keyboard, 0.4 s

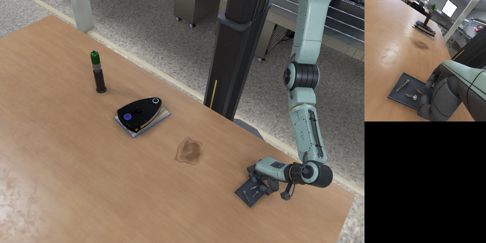R 353 981 513, -7 100 -5, -58 0 82, 7, tips 22 37 129, 24 75 131, 8 52 89, -14 49 79. Base. Camera 998, 6 77 63, 100 -7 0

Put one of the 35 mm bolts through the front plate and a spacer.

> a1 f7 x1
